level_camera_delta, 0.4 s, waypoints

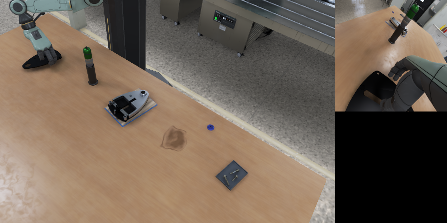R -558 956 1117, -8 99 9, 70 12 -71, 68, tips 19 13 148, 31 100 150, 8 100 150, -13 49 79. Base. Camera 998, 6 77 63, 100 -7 0

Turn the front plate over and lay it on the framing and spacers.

R500514499500500500501t500499500i500500500m500500500r500500500 B500500500
